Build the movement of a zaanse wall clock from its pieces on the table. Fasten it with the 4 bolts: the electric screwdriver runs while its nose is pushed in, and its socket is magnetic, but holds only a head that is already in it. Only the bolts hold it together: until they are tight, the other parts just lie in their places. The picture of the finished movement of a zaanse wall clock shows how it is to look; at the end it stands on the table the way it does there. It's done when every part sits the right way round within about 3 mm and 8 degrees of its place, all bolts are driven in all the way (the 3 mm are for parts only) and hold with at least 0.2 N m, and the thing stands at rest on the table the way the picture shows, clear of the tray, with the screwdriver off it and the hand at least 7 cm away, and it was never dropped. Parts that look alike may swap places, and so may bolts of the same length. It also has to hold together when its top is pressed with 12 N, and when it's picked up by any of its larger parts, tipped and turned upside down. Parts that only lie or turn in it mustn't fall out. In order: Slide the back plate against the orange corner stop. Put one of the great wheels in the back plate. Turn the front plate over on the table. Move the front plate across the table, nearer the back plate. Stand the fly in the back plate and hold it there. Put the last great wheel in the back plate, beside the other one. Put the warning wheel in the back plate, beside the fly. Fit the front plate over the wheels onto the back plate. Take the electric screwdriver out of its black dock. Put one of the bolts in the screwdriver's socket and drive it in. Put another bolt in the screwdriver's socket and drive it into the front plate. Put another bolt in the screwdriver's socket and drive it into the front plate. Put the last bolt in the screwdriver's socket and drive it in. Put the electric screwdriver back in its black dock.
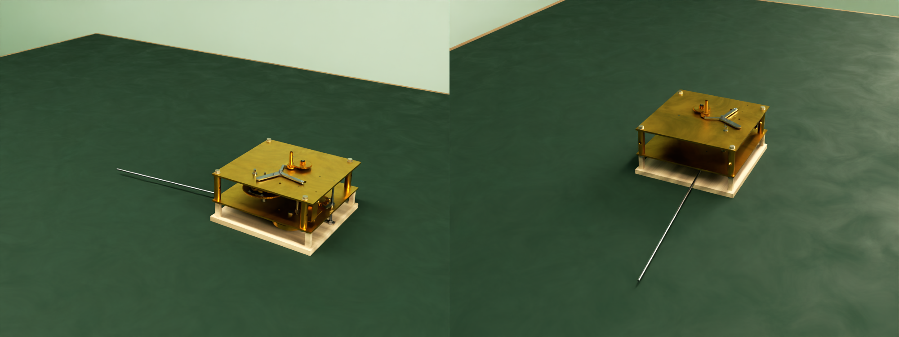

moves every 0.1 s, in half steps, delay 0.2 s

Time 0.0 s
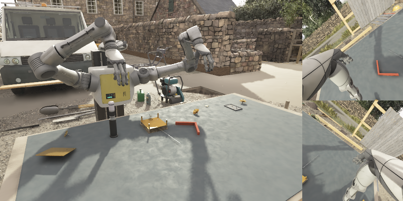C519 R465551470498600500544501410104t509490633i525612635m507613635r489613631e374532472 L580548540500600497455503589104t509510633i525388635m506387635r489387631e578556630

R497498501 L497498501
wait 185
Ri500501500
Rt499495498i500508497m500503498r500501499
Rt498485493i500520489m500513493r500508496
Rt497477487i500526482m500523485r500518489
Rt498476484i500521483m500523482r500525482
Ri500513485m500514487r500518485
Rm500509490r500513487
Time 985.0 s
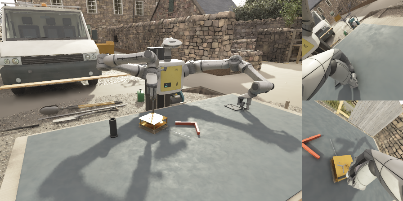C519 R503593530491599510495510401020t515531633i526569634m506567634r489546561e421543572 L676634584500600503535503406000t518462623i519437623m507453580r489456571e673555634

Rt502526491m500493497
Rt502526491
Rt502526491
Rt502526491
Rt502526491
Rt502526491
Rt502526491
Rt501526491
Rt501526491
Rt501526491m499494497
Rt501526491
Rt501526491
Rt501526491
Rt501526491
Rt501526491
Rt501526491
Rt501526491
Rt501526491
Rt501526491
Rt501526491m501494498
Rt500526491
Rt500526491
Rt500525491
Rt500526491
Rt500526491
Rt500526491
Rt500526491
Rt500526491
Rt500526491
Rt500526491m499494498
Rt500526491
Rt500526491
Rt500526491
Rt500526491
Rt500526491
Rt500526491
R497506501t500526491
R497502501t499526491
R497500501t499526491
R497496501t499526491m500495498
R496492502t499526491
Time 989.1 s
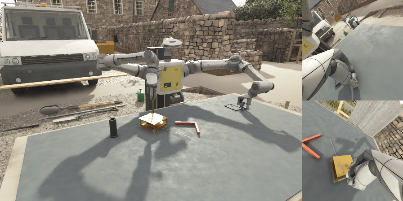C519 R503593529491599510495510401020t515531633i526569634m506567634r489546561e421543572 L676634584500600503535503406000t518462623i519437623m507453580r489456571e673555634

R498486503t499526491i498489497
R498480503t499525491
R499480502t499525491i498489496
Rt499525491
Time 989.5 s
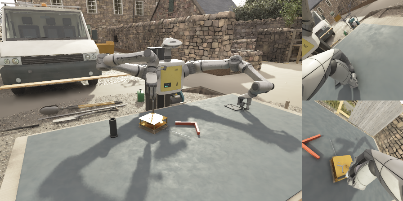C519 R503592529491599511495510401021t515531633i526569634m506567634r489546561e421543572 L676634584500600503535503406000t518462623i519437623m507453580r489456571e673555634

Rt499525491
Rt499525491
Rt499525491
Rt498525491
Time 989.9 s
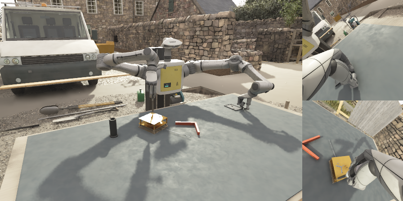C519 R503590529491599510495510401020t515532633i526569634m506567634r489546561e421542572 L676634584500600503535503406000t518462623i519437623m507453580r489456571e673555634

Rt498525491
Rt498525491 Li499500501
Rt498525491
Rt498525491
Rt498525491
Rt498525491
Rt498525491
Rt498525491
Rt498525491
Rt498525491 Li500499500
Rt498525491m501495498
Rt497525491
Rt497525491
Rt497525491
Rt497525491
Rt497525491
Rt497525491
Rt497525491i498488496
Rt497525491 Li499499500
Rt497525491
Rt497525491
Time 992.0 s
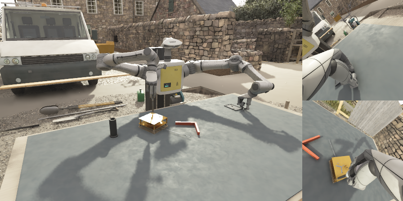C519 R503590529491599510495509401021t515532633i526569634m507568634r489546561e421542572 L676634584500600503535503406000t518462623i519437624m507453580r489456571e673555634

Rt497525491 Li499500500
Rt497525491
Rt497525491
Rt497525491
Rt497525491
Rt497525491 Li499500501
Rt497525491
Rt497525491
Rt497525491
Rt497525491
Rt497525491
Rt497525491
Rt497525491
Rt497525491 Li499499500
Rt497525491 L499490502
Rt497525491 L498480503t500501500
Rt497525491 L491466511500498500500
R499496504t496525491 L481458521502496501500i500500499
Rt496525491 L462458535506492502500t500501500i500499500
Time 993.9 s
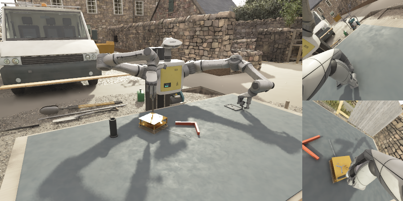C519 R503590529491599510495510401021t515532633i526569634m507568634r489546561e421542572 L675631584500600503535503406001t518462623i518436624m507453580r489456571e673554635

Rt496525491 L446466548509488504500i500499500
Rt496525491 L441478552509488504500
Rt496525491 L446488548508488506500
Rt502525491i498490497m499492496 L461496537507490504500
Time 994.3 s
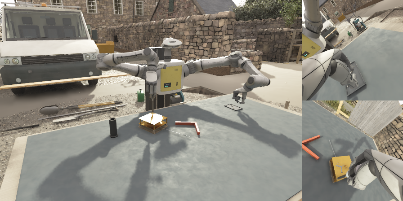C519 R503590530491599510495510401021t515532633i526569634m507568634r489546561e421542572 L666623592499600507541507409003t517463623i519435624m507453580r489456571e675548641

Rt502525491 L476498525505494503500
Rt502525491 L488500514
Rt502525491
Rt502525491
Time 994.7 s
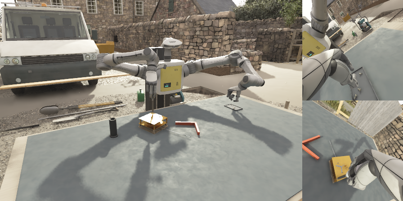C519 R503590530491599510495509401020t516532633i526569634m506567634r489546561e421542572 L659622599497599511545511412003t517463623i519435624m507453580r489456571e677546646

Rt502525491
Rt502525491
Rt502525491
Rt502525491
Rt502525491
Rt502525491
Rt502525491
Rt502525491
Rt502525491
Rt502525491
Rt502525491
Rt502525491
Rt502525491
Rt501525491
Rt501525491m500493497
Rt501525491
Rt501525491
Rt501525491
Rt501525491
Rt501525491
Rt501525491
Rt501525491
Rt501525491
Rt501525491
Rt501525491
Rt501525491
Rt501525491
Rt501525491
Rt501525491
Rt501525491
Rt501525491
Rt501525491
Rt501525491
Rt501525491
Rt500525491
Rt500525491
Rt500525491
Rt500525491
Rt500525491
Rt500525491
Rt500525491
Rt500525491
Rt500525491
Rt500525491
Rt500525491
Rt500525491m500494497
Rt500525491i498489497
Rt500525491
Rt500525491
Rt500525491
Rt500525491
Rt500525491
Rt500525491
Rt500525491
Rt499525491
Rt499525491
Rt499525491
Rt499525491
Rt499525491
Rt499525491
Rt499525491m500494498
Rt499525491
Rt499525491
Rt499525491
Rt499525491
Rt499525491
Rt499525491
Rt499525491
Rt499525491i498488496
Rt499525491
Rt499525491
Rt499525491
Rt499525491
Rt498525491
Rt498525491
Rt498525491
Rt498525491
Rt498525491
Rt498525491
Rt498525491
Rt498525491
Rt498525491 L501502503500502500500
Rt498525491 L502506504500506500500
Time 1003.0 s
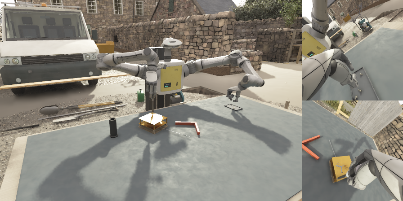C519 R503590530491599510495509401021t516532633i526570634m506568634r489546561e421542572 L659622599496599511545512412003t517463623i519435624m507453580r489456571e677546646

Rt498525491 L503512507502514501500e493502488
Rt498525491 L505518511501522503500
Rt498525491 L507524512499526502500
Rt498525491 L508528513500530500500
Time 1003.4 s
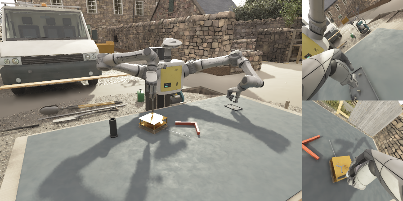C519 R503590530491599510495509401021t516532633i526570634m506568634r489546561e421543572 L659625600496599512539512409003t517463623i519435624m507453580r489456571e677547646

Rt498525491 L505526511500524500500
Rt498525491 L503520507500514500500
Rt498525491 L501514503
Rt498525491 L501508503
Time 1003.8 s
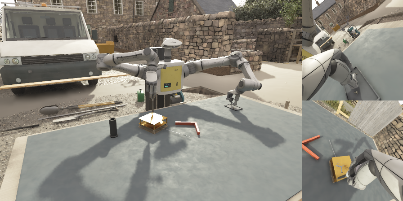C519 R503590529491599510495509401021t516532633i526570634m506568634r489546561e422543572 L661630602498599512522512403003t517463623i519435624m507453580r489456571e677548644

Rt498525491 L499504502
Rt498525491 L499500502
Rt498525491
Rt497525491
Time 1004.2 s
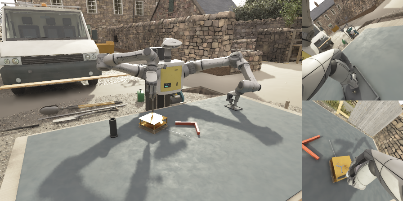C519 R503590530491599510495509401021t516532633i526570634m506568634r489546561e422543572 L661632602498599512520513403003t517463623i519435624m507453580r489456571e677549643

Rt497525491
Rt497525491
Rt497525491
Rt497525491 L501500503
Rt497525491 L501502503
Rt497525491 L501504503
Rt497525491m501494498 L499504502
Rt497525491 L499504502
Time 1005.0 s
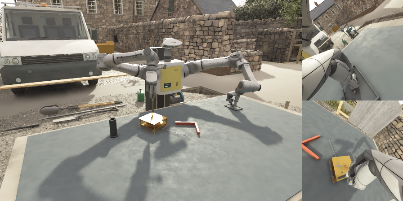C519 R503590530491599510495509401021t516532633i526570634m506568634r489546561e422543572 L661633602498599512520513403003t517463623i519435624m507453580r489456571e677549643

Rt497525491 L501504503
Rt497525491 L501502503t500501500
Rt497525491
Rt497525491
Rt497525491
Rt497525491
Rt497525491
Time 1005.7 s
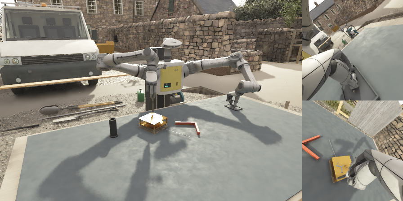C519 R503590529491599510495509401021t516532633i526569634m507568634r489546561e422543572 L661633602498599512520512403003t517463622i519435624m507453580r489456571e677550643

Rt497525491 Lt500498501i500504500
Rt497525491 Lt501496501i501505500
Rt497525491 Li501505500
Rt497525491 Lt501495500i501506500
Rt497525491 Lt501495500i500505500
Rt497525491 Lt500498500i500502500
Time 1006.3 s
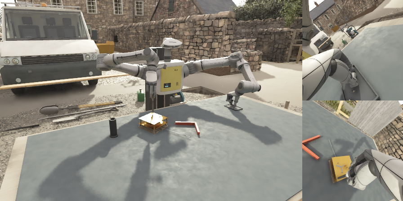C519 R503590530491599510495509401021t516532633i526569634m507568634r489546561e422543572 L661633602498599512520512403000t518459622i520440624m507453580r489456571e677550643

Rt497525491 Lt500497499i500503499m500500499r500500499
Rt497525491 Lt501494498i501506497m500500497r500500497
Rt497525491 L501496503t501493497i501507496m500500496
Rt497525491 L501500503t501493497i501506497r500500497
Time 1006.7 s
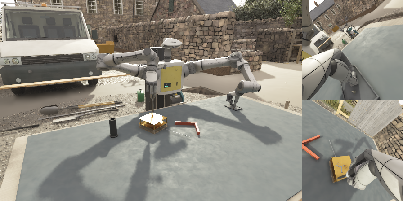C519 R503590530491599510495509401021t516532633i526569634m507568634r489546561e422543572 L661633602498599512520513403000t519456622i520443624m507453580r489456571e677550643

Rt497525491 Lt501493497m500500497r500500497
Rt497525491 L499502502t500493497m500500497r500500497
Rt497525491 Lt500493497m500500497r500500497
Rt497525491 Lt500494497m500500497r500499497
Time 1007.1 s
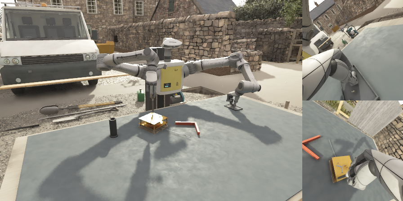C519 R503590530491599510495509401021t516532633i526569634m507568634r489546561e422543572 L661633602498599512520513403000t519455622i520444623m507453576r489456567e677550643

Rt497525491 L501498503t500494497m500500497r500499497
Rt497525491 L501494503t500494498m500500497r500499497
Rt497525491 L500490500m500500497
Rt497525491m500495498 L500484500m500499497r500499498
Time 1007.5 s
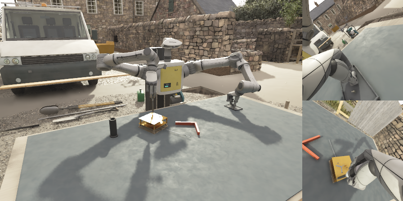C519 R503590529491599510495509401021t516532633i526569634m507568634r489546561e422543572 L661633602498599512520513403000t519455622i520444623m507453572r489455563e677550643

Rt497525491 L499482502t500494497
Rt497525491 L501482503t500494497r500498499
Rt497525491 L501480503t500494497m500499499
Rt497525491 L501480503t500494497
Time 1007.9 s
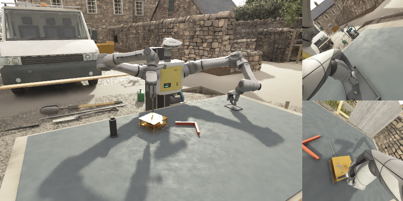C519 R503590530491599510495509401021t516532633i526569634m507568634r489546561e422543572 L661630602498599512520512403000t519455622i520444623m507452568r489454561e677549644

Rt497525491 L499482502t500494497
Rt497525491 L503482492497498498500t500494497
Rt497525491 L509480472491492496500t500494497e492488490
Rt497525491 L515482457484488494500t500494497
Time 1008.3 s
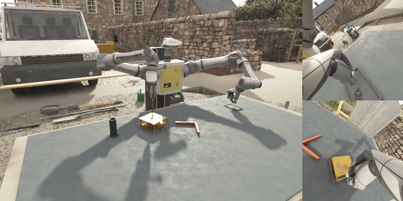C519 R503590530491599510495509401021t516532633i526569634m507568634r489546561e422543572 L661627602498599512521512403000t519455622i520444623m507451568r489453560e677547645

Rt497525491 L517490449483486493500t500494497
Rt497525491 L518498447483486493500t500493497
Rt497525491 L517506446482486491500t500493497
Rt497525491 L513512456484488492500t500493497
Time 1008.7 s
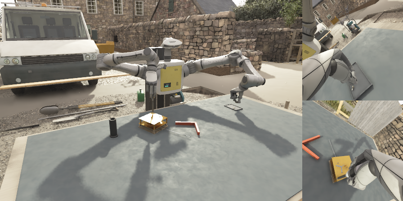C519 R503590530491599510495509401021t516532633i526569634m507568634r489546561e421542572 L664624591502600502530501404000t519455622i520444623m507451568r489453560e675545643

Rt497525491 L507514476t500493497
Rt497525491 L503514492t500493497
Rt497524491 L502516501t500493497
Rt497524491 L501516503498500499500t500493497
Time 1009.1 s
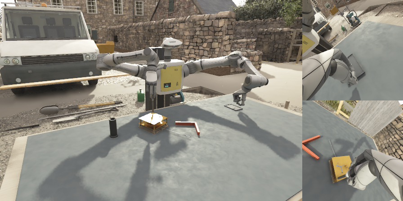C519 R503590529491599510495509401021t516532633i526569634m507568634r489546561e421542572 L667627583506600494536493407000t519455622i520444623m507451568r489453560e674547639

Rt497525491 L501516503t500493497
Rt497525491 L500516500t500493497
Rt497525491 L501514498t500493497
Rt497524491 L502512501t500493497
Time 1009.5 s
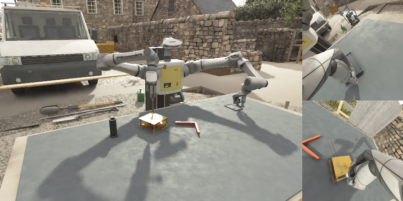C519 R503590530491599510495509401021t516532633i526569634m507568634r489546561e421542572 L667631583506600494536492407000t519455622i520444623m507451568r489453560e674549639

Rt497524491 L501508503t500493497
Rt497525491 Lt500493497
Rt497525491 Lt500494497
Rt497525491 Lt500494497
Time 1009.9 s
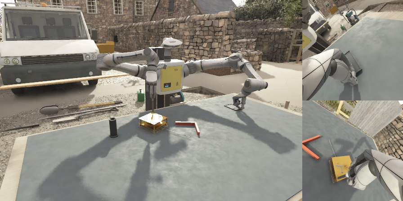C519 R503590530491599510495509401021t516532633i526569634m507568634r489546561e421542572 L667633582506600494536492407000t519455622i520444623m507451568r489453560e674551638

Rt497524491 Lt500493497
Rt497524491 Lt500493498
Rt498524491 Lt500493498
Rt498525491 Lt500493497
Rt498525491 Lt500497499i500503499
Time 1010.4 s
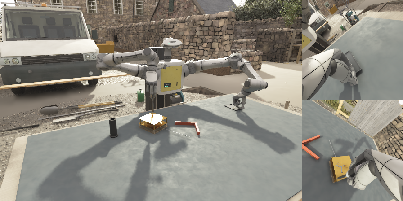C519 R503590530491599510495509401021t516532633i526569634m507568634r489546561e421542572 L667633582506600494536492407000t519455622i520444623m507451568r489453560e674551638

Rt498524491 Lt500501500i500501500
Rt498524491 Li500499500
Rt498524491 L499498502t500501500
Rt498525491 Lt500502500i500498500
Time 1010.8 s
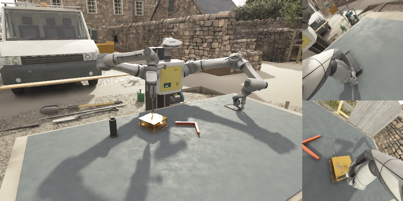C519 R503590530491599510495509401021t516532633i526569634m507568634r489546561e421542572 L667633582506600494536492407000t519455622i520444624m507451568r489453560e674551638

Rt498525491 Li500498500
Rt498524491 Lt499505500i499495500m500501503r500501503
Rt498524491 Li499495500m500501506r500501505
Rt498524491 Lm500500506r500501506
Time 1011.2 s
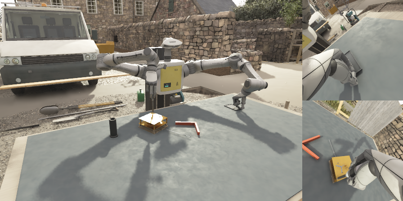C519 R503590529491599510495510401021t516532633i526569634m507568634r489546561e421542572 L667633582506600494536492407000t518457622i520442624m507451568r489453560e674551638

Rt498524491 Lt500502500m500500503r500501506
Rt498524491 Lm500502505r500501505
Rt498524491 Lm500502505r500502504
Rt498524491 Lr500502503
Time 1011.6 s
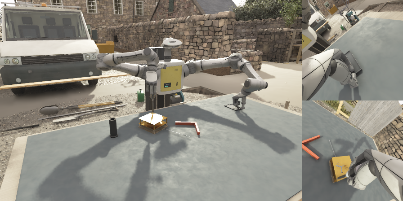C519 R503590529491599510495509401021t516532633i526569634m507568634r489546561e421542572 L667633582506600494536492407001t518461622i519437624m507452573r489454567e674551638

Rt498524491 Lm500500502
Rt498524491 Lm500499502
Rt498524491
Rt498524491
Rt498524491
Rt498524491
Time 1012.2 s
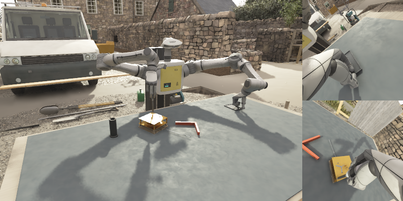C519 R503590529491599510495509401021t516532633i526569634m507568634r489546561e421542572 L667633582506600494536492407001t518462622i519437624m507453580r489457571e674551638

Rt498524491
Rt498524491
Rt498524491
Rt498524491
Rt498524491
Rt498524491
Rt498524491
Rt498524491
Rt498524491
Rt498524491
Rt498524491
Rt498524491
Rt498524491i498488496
Rt498524491
Rt498524491
Rt498524491
Rt498524491
Rt498524491
Rt498524491
Rt498524491
Rt498524491
Rt498524491
Rt498524491
Rt498524491
Rt498524491
Rt498524491
Rt498524491
Rt498524491 L501498503
R501486503t498524491 L501494503
R502474501t498524491 L499490504
R514464507502502497500t498524491 L503486507
R533462512506504492500t498524491 L509482508502500501500
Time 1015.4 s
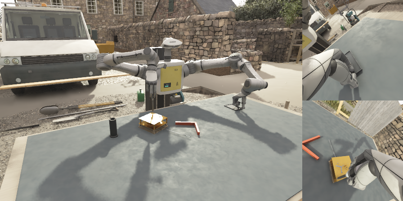C519 R503588529491599510495509401021t516532633i526569634m507568634r489546561e422542572 L667632582506600494536492407001t518462622i519437624m507453580r489457571e674550638

R559478520509506487500t498524491 L525486509506500506500
R580500525512508482500t498524491 L541494511509500508500
R591510530513510480500t498524491 L548502511512500508500
R594510532514510478500t498524491e561506449 L544506510511500505500
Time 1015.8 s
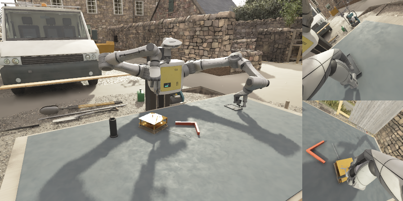C519 R512583532499599515492515401021t516532633i526569634m507568634r489546561e426542568 L670629584504600496536495407001t518462622i519437624m507453580r489457571e675550639

R591508532514510478500t498524491 L526514508508500503500
R590508534514510478500t498524491 L508524506
R589512533514510478500t498524491m499494498 L497518501
R587516532513510477500t498524491 L492506497
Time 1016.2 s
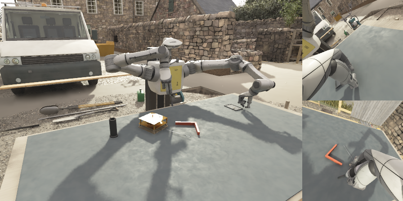C519 R533586539515596525488527404021t516532633i526569634m507568634r489546561e438543557 L678632586499600503536503407001t518462622i519437624m507453580r489457571e674554637

R587518532512510475500t498524491 L491498499
R588518535512510475500t498524491e557518469
R589522533511510476500t498524491
R590524531511510476500t498524491
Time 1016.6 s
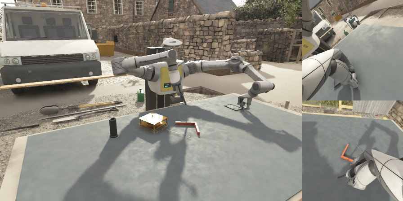C519 R552590546532589533486538409021t516532633i526569634m507568634r489546561e451547549 L677634585500600503536503407001t518462622i519437624m507453580r489457571e674556636

R590526531509510475500t498524491 L499500502
R590524531509510475500t498524491
R587522532509510475500t498524492
R585522531509510475500t498524492
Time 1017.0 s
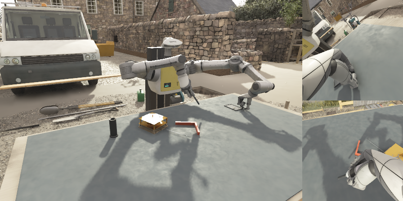C519 R573596553549579536487548413021t516532633i526569634m507568634r489546561e464552542 L677634585500600503536503407001t518462622i519437624m507453580r489457571e674555636

R584524532507510476500t498524491e565532486
R584528532507510476500t498524491 Le494500491
R587530532507510476500t498524491
R587534532507510476500t498524491
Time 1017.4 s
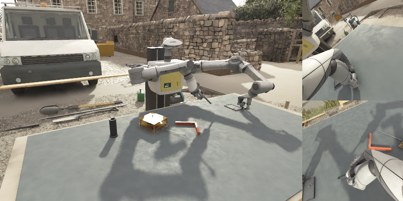C519 R592601560564567538490556418020t516532633i526569634m507568634r489546561e479558538 L677634585500600503536503407001t518462622i519437624m507453580r489457571e674556636

R586536533505510474500t498524492
R586532533505510474500t498524492
R584532532505510474500t498524492
R581534530505510474500t498524491
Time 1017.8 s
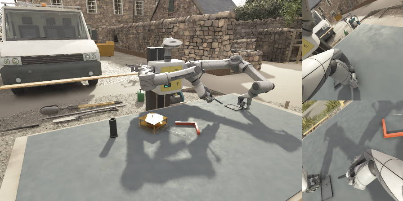C519 R612608567577553536494562421020t516532633i526569634m507568634r489546561e494567537 L677634585500600503536503407001t518462622i519437624m507453580r489457571e674555635

R575538528506510477500t498524491i498487496
R565538525503510481500t498524491
R542540516502506487500t498524491
R518540509500502493500t498524491
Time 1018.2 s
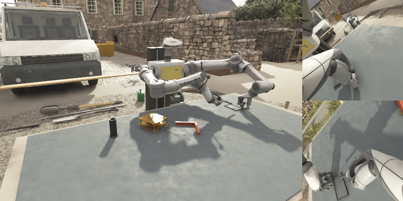C519 R630615573587538533500566425020t516532633i526569634m507568634r489546561e509580539 L677634585500600503536503407001t518462622i519437624m507453580r489457571e674555635

R501532503t498524491
R496520499t498524491
Rt498524491
Rt498524491
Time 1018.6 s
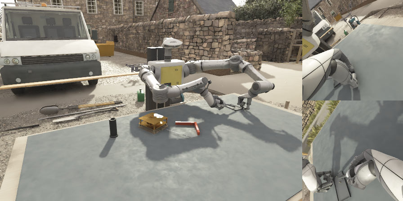C519 R634623575589533532502566425020t516532633i526569634m507568634r489546561e514588541 L677634585500600503536503407001t518462622i519437624m507453580r489457571e674555635

Rt498524491
Rt498524491
Rt498524491
Rt498524491
Rt498524491
Rt498524491
Rt498524491
Rt498524491
Rt498524491
Rt498524491
Rt498524491
Rt497524491
Rt497524491
Rt497524491
Rt497524491i497487495
Rt497524491
Rt497524491
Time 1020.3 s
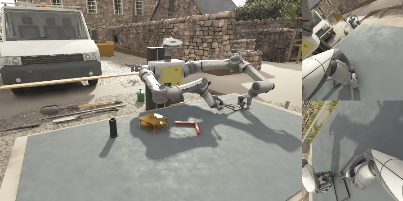C519 R634624575589534531501566425020t516532633i526569634m507568634r489546561e514589541 L677634585500600503536503407001t518462622i519437624m507453580r489457571e674555635

Rt497524491
Rt497524491
Rt497524491
Rt497524491
Rt497524491
Rt497524491
Rt497524491
Rt497524491i498487496
Rt497524491
Rt497524491
Rt497524492
Rt497524491
Rt497524491
Rt497524491
Rt496524491
Rt496524491
Rt496524491
Rt496524491
Rt496524491
Rt496524491
Rt496524491
Rt496524491
Rt496524491
Rt496524491
Rt496524491
Rt496524491
Rt496524491
Rt496524491
Rt496524491
Rt495524491m501494498
Rt495524491
Rt495524491
Rt495524491m500495498
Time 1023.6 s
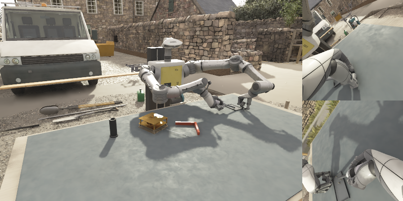C519 R634624575589534531501566425020t516532633i525570634m507568634r489546561e514589541 L677634585500600503536503407001t518462622i519437624m507453580r489457571e674555635

Rt495524491
Rt495524491
Rt495524491
Rt495524491
Rt495524491
Rt495524491
Rt495524491
Rt495524491
Rt495524491
Rt495524491
Rt495524491
Rt495524491m500494498
Rt495523491
R499498502t495524491
R500500500t495524491
R504502498500502500500t495524491
R507504497t495524491
R508506498t495524491
